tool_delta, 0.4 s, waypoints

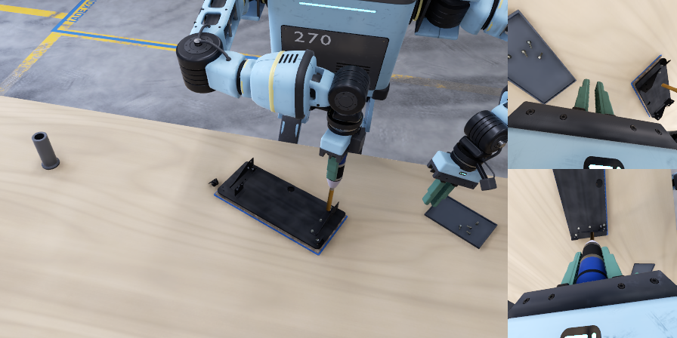R 183 756 724, 1 100 -1, 51 1 86, 35. L 429 879 739, -36 92 -14, -93 -36 -1, 12. Base. Camera 959, 0 72 69, 100 -1 0

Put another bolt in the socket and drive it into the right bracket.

R505532504499500449490 L514426489526475457500 B500500500
